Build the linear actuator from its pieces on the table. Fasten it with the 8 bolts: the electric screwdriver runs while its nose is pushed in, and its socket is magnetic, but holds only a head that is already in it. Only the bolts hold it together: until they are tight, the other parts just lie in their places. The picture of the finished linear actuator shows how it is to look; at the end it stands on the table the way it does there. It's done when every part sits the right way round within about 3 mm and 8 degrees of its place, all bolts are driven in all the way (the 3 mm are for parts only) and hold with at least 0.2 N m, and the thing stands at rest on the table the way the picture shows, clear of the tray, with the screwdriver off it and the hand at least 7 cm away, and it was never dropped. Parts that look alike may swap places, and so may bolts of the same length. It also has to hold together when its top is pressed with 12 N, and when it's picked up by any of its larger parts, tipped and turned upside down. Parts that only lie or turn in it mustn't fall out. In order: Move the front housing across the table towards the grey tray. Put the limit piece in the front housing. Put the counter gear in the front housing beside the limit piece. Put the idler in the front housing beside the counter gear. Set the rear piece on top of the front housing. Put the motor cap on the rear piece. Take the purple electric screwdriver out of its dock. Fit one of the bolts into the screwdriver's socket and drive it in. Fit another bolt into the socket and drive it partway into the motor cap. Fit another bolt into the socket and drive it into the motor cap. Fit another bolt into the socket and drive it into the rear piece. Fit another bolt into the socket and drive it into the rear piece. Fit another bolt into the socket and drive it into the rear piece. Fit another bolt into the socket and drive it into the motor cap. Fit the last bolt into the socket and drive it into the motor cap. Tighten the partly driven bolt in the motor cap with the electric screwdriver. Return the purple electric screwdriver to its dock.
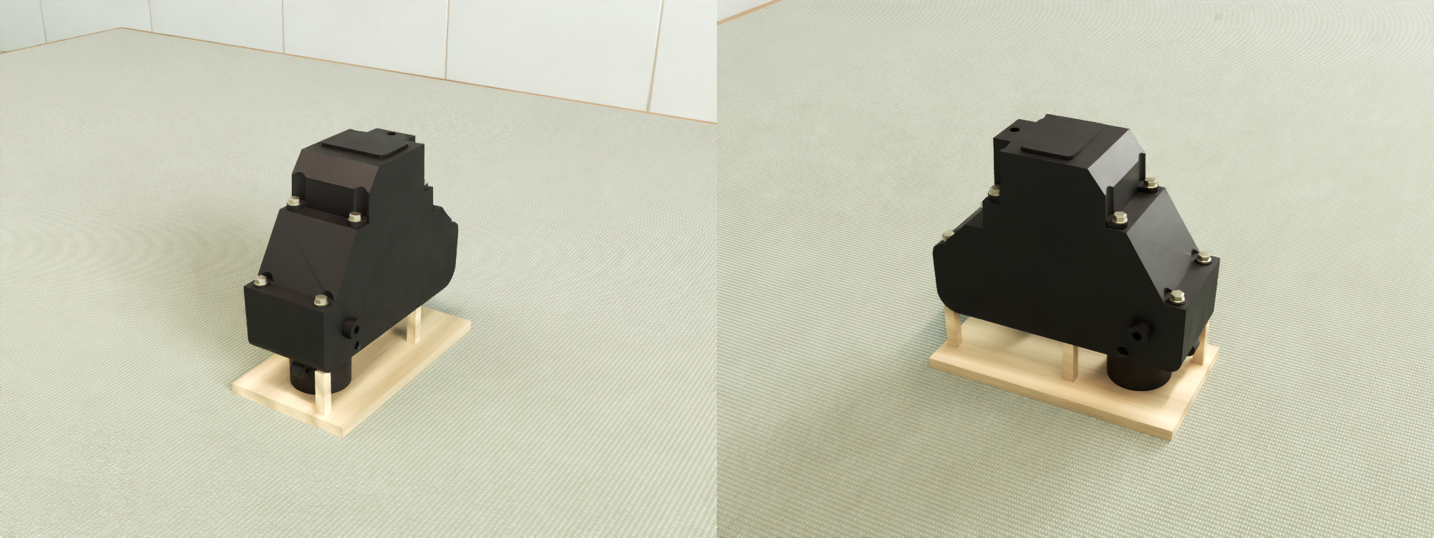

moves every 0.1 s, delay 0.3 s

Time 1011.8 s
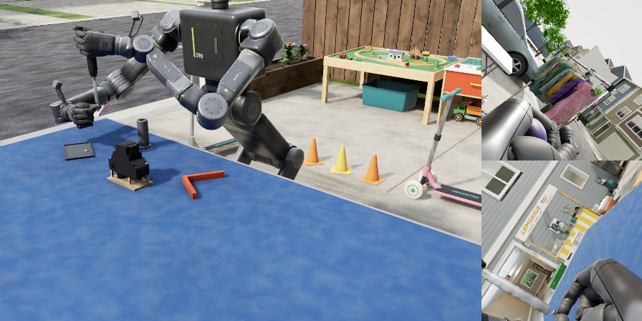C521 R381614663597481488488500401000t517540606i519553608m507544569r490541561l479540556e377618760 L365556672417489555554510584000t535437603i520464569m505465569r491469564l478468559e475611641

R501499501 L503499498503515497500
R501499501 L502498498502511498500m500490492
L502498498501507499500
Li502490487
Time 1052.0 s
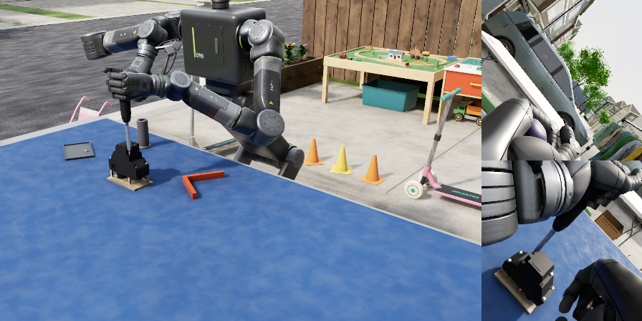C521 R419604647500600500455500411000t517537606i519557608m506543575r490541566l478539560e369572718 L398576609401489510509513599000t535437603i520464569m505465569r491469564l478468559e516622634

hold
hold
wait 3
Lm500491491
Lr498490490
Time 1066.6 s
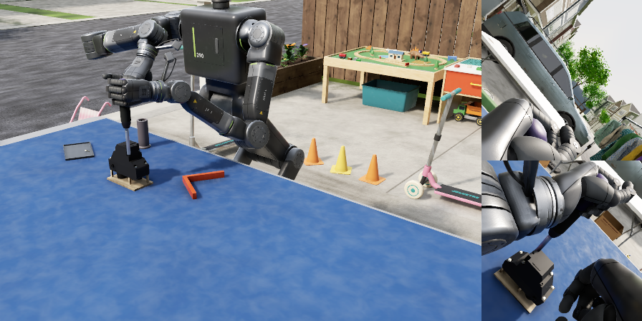C521 R419604647500600500455500411000t517537606i519557608m506543575r490541566l478539560e369572718 L398581609401490511509514599000t535437603i520464569m505465569r491469565l478467559e505635656

hold
Li502491486
hold
L501508499
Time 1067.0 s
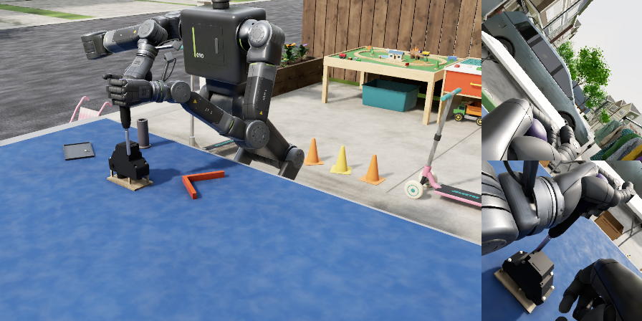C521 R419604647500600500455500411000t517537606i519557608m506543575r490541566l478539560e369572718 L398581609401490511509514599000t535437603i520464569m506465569r491469565l478467559e505635656

hold
hold
hold
hold
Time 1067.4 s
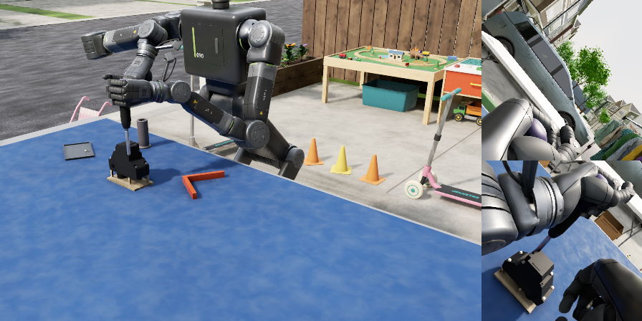C521 R419604647500600500455500411000t517537606i519557608m506543575r490541566l478539560e369572718 L398581609401490511509514599000t536437603i520464569m506465569r491469565l478467559e505635656

hold
Li501491486
hold
hold
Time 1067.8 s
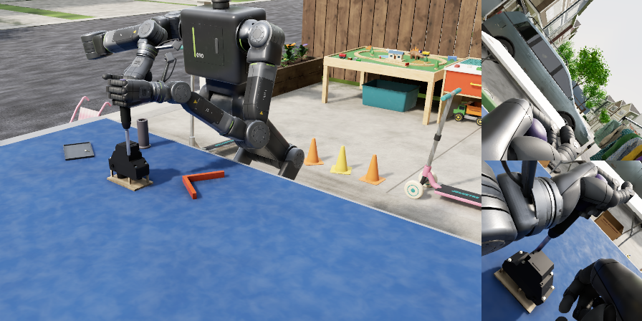C521 R419604647500600500455500411000t517537606i519557608m506543575r490541566l478539560e369572718 L398581609401490511509514599000t536437603i520464569m506465569r491469565l478467559e505635656

hold
hold
L500508499m499490492
hold
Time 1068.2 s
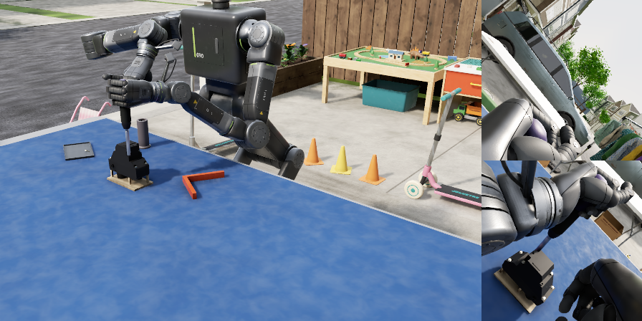C521 R419604647500600500455500411000t517537606i519557608m506543575r490541566l478539560e369572718 L398581609401490511509514599000t536437603i520464569m506465569r491469565l478467559e506636656

Ll500494490
hold
hold
Lr500490489
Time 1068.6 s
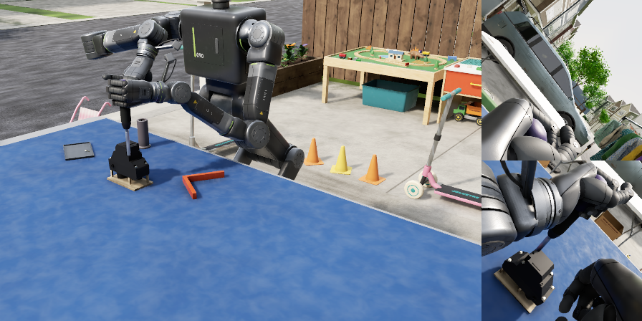C521 R419604647500600500455500411000t517537606i519557608m506543575r490541566l478539560e369572718 L398581610401490511509514599000t536437603i520464569m505465569r491469565l478467559e506636656

hold
hold
Lm500491491r499490490
hold
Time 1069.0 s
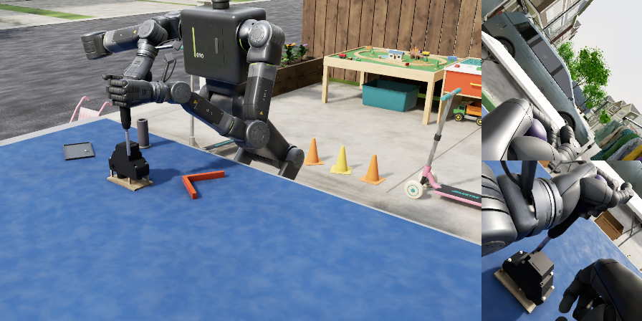C521 R419604647500600500455500411000t517537606i519557608m506543575r490541566l478539560e369572718 L398581609401490511509515599000t536437603i520464569m505465569r491469565l478468559e505636656

hold
hold
Ll501493489
hold
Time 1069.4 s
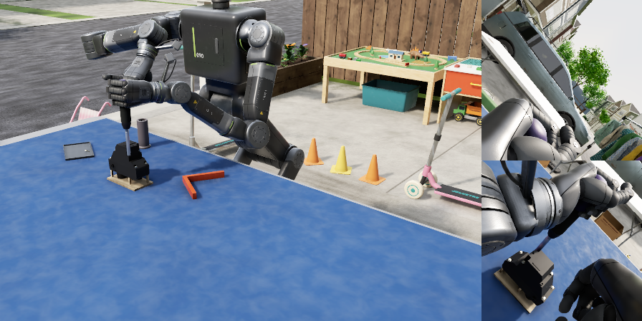C521 R419604647500600500455500411000t517537606i519557608m506543575r490541566l478539560e369572718 L398581609401490511509515599000t536437603i520464569m505465569r491469565l478468559e506636656

hold
hold
L500502498
L500481498e498492485
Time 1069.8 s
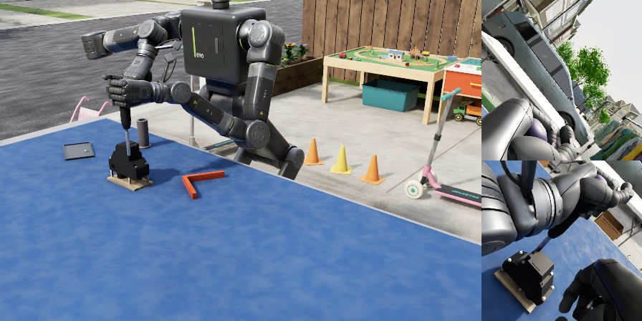C521 R419604647500600500455500411000t517537606i519557608m506543575r490541566l478539560e369572718 L398581609401490511509515598000t536437603i520464569m505465569r491469564l478468558e506636656

L501461498i501490487m500490492e493484473
L502458499r498490490l501493490
L502472501l499491489
L501487502
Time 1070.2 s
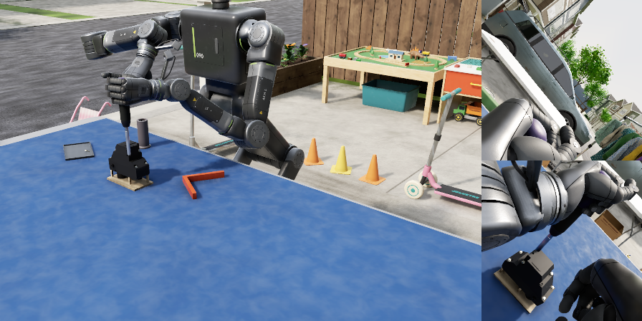C521 R418605647500600500455500411000t517537606i519557608m506543575r490541566l478539560e369572718 L397577609401491510509513599000t536437603i520464569m505465569r491469564l478468558e505635654

Lr499490490
Ll500491490
hold
hold
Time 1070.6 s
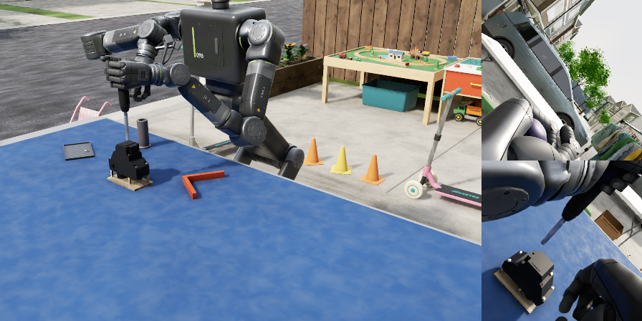C521 R419604647500600500455500411000t517537606i519557608m506543575r490541566l478539560e369572718 L398568608401490510509513599000t535437603i520464569m505465569r490469564l478468558e502630647

hold
hold
hold
hold
hold
Lr500490490
hold
hold
hold
hold
hold
hold
hold
Lr499490490l500490490
hold
hold
hold
Ll500491490
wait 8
Lm500491491
Li502491487
Ll499491490
hold
hold
hold
hold
hold
Lr498490491
hold
hold
hold
Lr499490490l500491489
hold
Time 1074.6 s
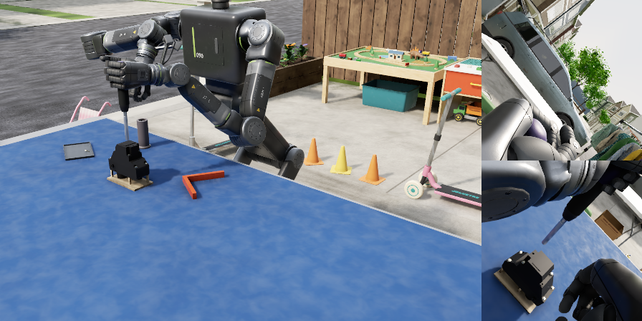C521 R419604647500600500455500411000t517537606i519557608m506543575r490541566l478539560e369572718 L398568608401490510509513599000t535437603i520464569m505465569r491469565l478467558e502630647

Lm500490492
hold
hold
Lr500490490
hold
hold
hold
Li501490487
hold
hold
hold
Lr499490490
hold
hold
hold
hold
hold
hold
Lm500491491
hold
hold
hold
hold
Li501491486
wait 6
Lm500490492
hold
hold
hold
hold
Rt500498501i499502500 Lr498490490
R499500503t500497501i499503500 Li502490487
R496502504
R489507507i500501500 Lr499490490
R482511510500499500500
R474515515
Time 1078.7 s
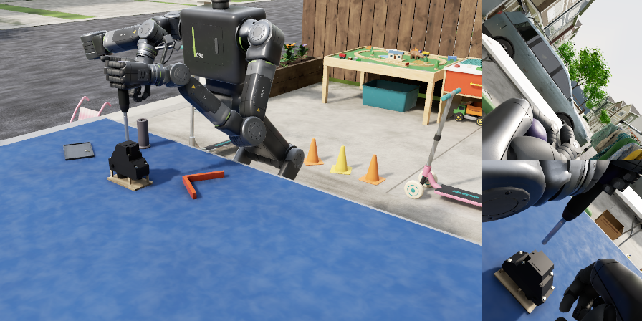C521 R418605647500600500455500411001t517536607i518559608m506543575r490541566l478539560e369572718 L398568608401489510509513599000t535437603i520464569m506465569r490469564l478467558e502630647

R468518518500499500500
R464521520500499500500
R462522521
R461522522500498500500e485507547
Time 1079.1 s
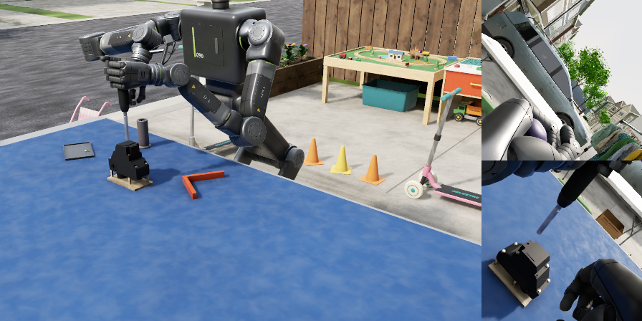C521 R412609650500600500455500410003t517534607i518560608m506543575r490541566l478539560e365575725 L398568608401490510509513599000t535437603i520464569m506465569r491469564l478467558e502630647

R461522522
R461522522 Lr500490490
R460523522500499500500
R460524522 Ll501491489
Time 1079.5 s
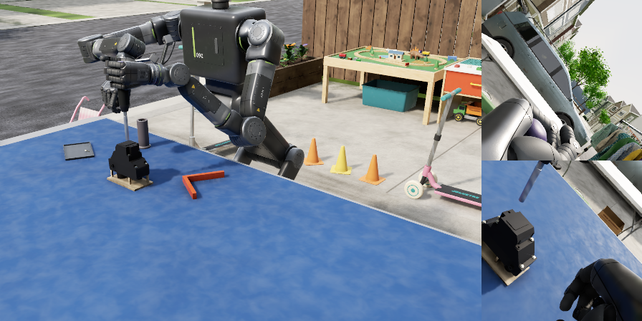C521 R397618658500600500457500410003t517534607i518560608m506543575r490541566l478539560e359579743 L398568608401490510509513599000t535437603i520464569m506465569r491469564l478467558e502630647

R460524521499498500500e499500541
R462524520
R462523520
R466524519500499500500 Ll500491489
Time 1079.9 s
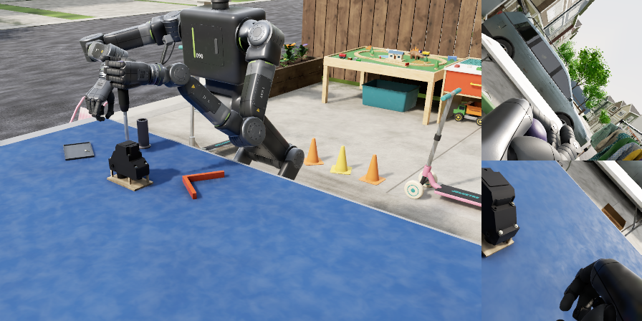C521 R381627667500600501458501409003t517534607i518560608m506543575r490541566l478539560e356581761 L398568609401490510509513599000t535437603i520464569m506465569r491469564l478467558e502630647

R469524518 Lr499490490
R479526513500499501500
R491526507 Li501491486
R499521502 Lm500491491
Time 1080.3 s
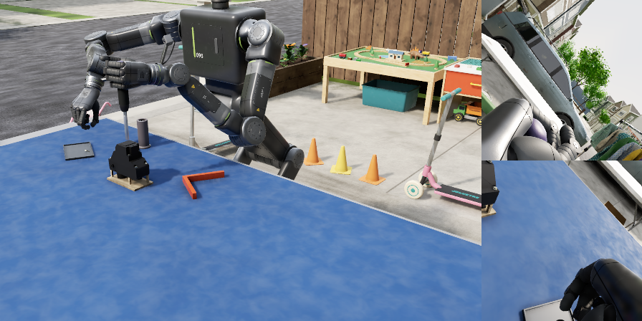C521 R366637675500600500460500408003t517534607i518560608m506543575r490541566l478539560e357581774 L398568609401490510509513599000t535437603i520464569m506465569r491469564l478467558e502630647

R501514501500500500500
R501506500 Ll499491490
hold
R501499500
